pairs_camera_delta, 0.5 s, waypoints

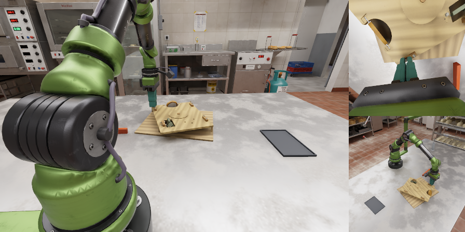R -95 -55 719, 2 90 43, -13 43 -89, 6. Camera 314, -1 -90 -43

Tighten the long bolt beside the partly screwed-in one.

position x=+2 y=-2 z=+4 rotation rx=+0.6 ry=+39.8 rz=+18.8 grip=+1
